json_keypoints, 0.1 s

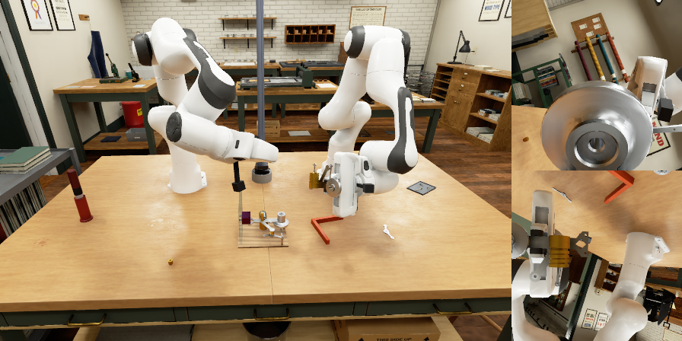R 531 -17 339, -44 75 -50, -73 -62 -30, 46. L 534 177 249, 43 -88 18, -35 2 94, 18. Camera 1300 -54 674, -90 2 -43, 2 100 -1
{"right": {"points": [583.0, -106.9, 398.6, 554.9, 3.8, 349.1, 506.5, -37.2, 329.4]}, "left": {"points": [481.9, 283.4, 228.1, 526.9, 177.6, 267.5, 540.3, 176.9, 231.4]}}

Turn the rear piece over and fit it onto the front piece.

{"right": {"points": [582.7, -107.0, 398.6, 554.6, 3.7, 349.0, 506.3, -37.3, 329.3]}, "left": {"points": [465.9, 239.0, 228.8, 514.0, 140.4, 278.4, 522.7, 137.7, 260.6]}}
